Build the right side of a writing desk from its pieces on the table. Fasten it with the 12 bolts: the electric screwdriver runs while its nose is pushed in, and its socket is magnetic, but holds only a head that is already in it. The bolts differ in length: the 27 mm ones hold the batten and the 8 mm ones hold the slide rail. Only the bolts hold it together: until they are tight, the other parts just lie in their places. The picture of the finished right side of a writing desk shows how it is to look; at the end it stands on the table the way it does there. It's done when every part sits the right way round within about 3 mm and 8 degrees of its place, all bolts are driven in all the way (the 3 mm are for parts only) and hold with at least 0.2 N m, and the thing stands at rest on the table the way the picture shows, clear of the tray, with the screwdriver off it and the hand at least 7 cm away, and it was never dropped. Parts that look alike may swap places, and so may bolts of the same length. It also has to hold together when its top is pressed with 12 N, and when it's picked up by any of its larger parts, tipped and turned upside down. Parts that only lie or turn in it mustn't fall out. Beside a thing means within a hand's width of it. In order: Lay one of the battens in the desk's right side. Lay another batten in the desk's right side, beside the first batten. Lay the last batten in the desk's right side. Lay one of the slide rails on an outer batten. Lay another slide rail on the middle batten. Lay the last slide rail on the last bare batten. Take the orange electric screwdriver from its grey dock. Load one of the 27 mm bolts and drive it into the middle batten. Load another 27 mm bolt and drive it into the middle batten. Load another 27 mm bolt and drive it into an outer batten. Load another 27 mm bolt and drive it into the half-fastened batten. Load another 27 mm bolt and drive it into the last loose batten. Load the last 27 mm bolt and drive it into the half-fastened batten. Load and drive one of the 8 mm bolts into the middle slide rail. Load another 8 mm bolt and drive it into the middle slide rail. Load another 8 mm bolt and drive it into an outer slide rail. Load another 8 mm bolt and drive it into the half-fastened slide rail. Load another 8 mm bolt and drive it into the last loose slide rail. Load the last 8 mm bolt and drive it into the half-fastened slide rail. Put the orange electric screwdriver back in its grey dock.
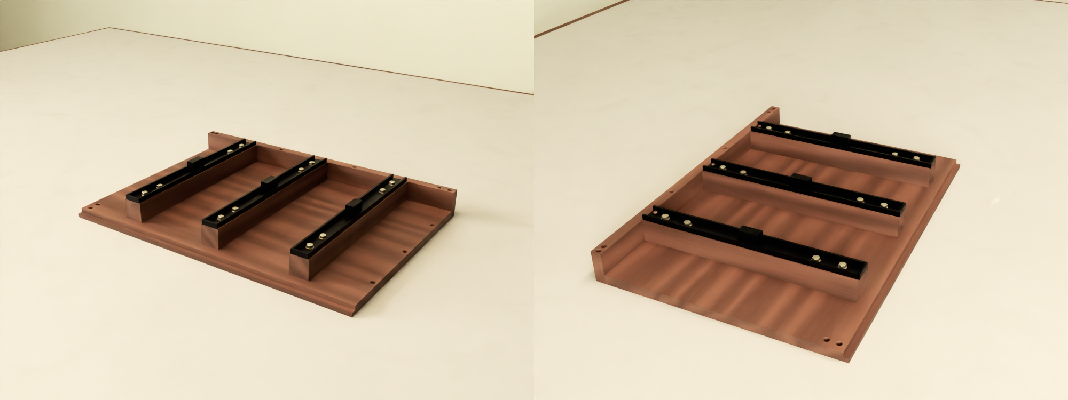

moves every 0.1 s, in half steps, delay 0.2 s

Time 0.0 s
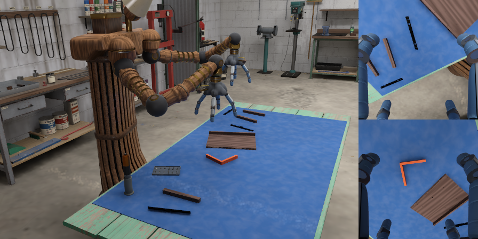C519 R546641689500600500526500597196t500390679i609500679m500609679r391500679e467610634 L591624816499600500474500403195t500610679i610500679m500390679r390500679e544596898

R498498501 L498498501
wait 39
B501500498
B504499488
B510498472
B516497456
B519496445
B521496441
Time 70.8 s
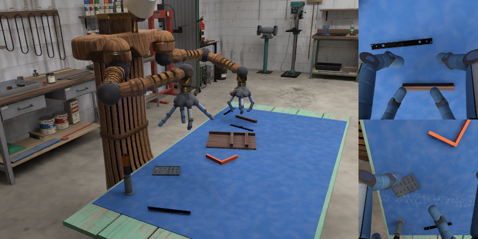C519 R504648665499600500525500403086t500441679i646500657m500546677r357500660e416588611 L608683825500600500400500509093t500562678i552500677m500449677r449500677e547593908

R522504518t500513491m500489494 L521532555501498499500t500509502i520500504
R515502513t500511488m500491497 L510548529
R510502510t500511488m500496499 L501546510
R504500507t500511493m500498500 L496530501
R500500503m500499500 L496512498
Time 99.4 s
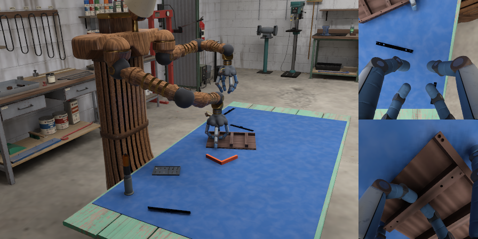C519 R556708751500600500598500481013t500484662i628500671m500517663r373500671e501611666 L581643823499600500403499475056t500538678i537501679m500463679r463500679e536574917

Rt500494500i511500493m500505500r489500493
Ri514500490r486500491
Ri511500491r488500491
Ri506500495r493500494
Ri503500497r497500497
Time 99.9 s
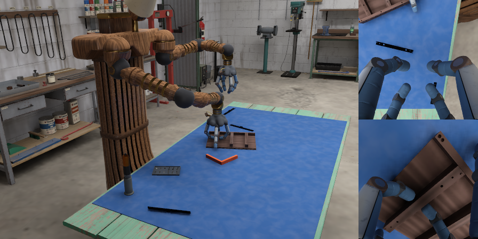C519 R556708751500600500598500481025t500478662i636500666m500522663r365500666e501611666 L581643823499600500403499475056t500538678i537501679m500463679r463500679e536574917

Ri505500496
R499494499i504500496
R497484500r495500496
R497466500
R497442500r496500496e506468495
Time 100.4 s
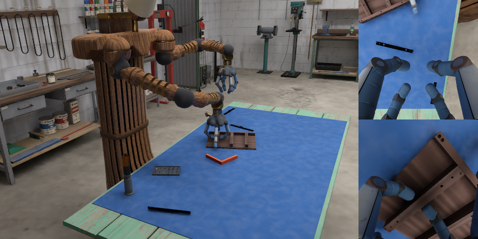C519 R556708751500600500598500481027t500477662i644500659m500523663r359500662e501611666 L581643823499600500403499475056t500538678i537501679m500463679r463500679e536574917

R499420496
R496408490
R487418474e493456471
R474454437 Le503496497
R465484404
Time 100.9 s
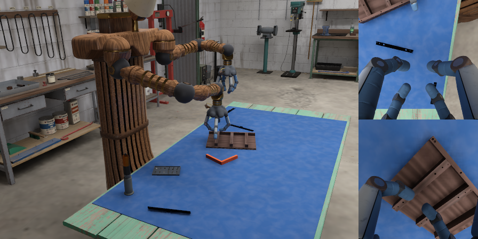C519 R556693750500600500598500481027t500477662i646500658m500523663r355500658e501602662 L581643823499600500403499475056t500538678i537501679m500463679r463500679e536574917

R460498398
R458502405e437494433
R458500411
R457498409e433488440
R457500406500502500500
